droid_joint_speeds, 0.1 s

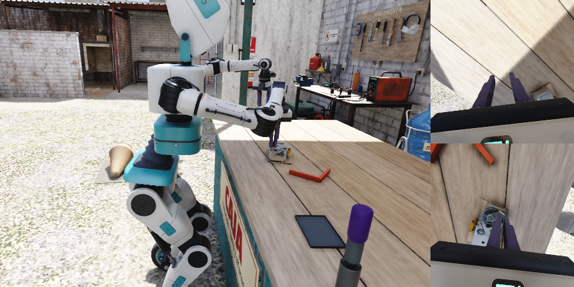R joints 75 6 -69 84 -107 100 163, 462 46 83, 2 11 -99, -100 0 -2, 8. L joints 115 65 -108 90 -82 93 78, 478 417 166, 5 2 -100, 81 -59 3, 39. Torso joints 271. Base. Camera 166 -1172 479, 2 95 -31, 100 -2 3

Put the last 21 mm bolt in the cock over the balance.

[-0.04, 0.04, -0.02, 0.01, -0.03, -0.04, -0.03, 1.00, 0.00, 0.00, 0.00, 0.00, 0.00, 0.00, 0.00, 0.70, 0.000, 0.000, 0.000, 0.00]
